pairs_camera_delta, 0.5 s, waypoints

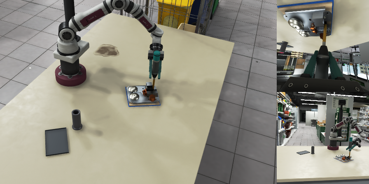R 85 -81 1560, -6 96 -26, 100 7 1, 33. Camera 1820, 7 -76 -64

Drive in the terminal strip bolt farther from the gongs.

position x=+0 y=-1 z=+0 rotation rx=+0.2 ry=+0.0 rz=+0.0 grip=-33
